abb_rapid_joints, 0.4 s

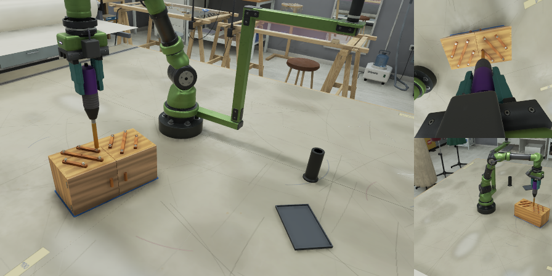R joints 35 20 51 79 -48 106 -94, 416 22 1060, 1 2 -100, 97 -25 1, 37. Camera 879 607 1348, -75 -42 -51, -52 85 6
MoveAbsJ [35.5,19.9,51.3,79.2,-48.1,105.9,-94.2], vmax, fine, tool0;
g_MoveTo 36.8;

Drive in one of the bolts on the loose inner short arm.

MoveAbsJ [38.4,21.5,56.2,79.0,-50.8,107.1,-111.1], vmax, fine, tool0;
g_MoveTo 26.8;
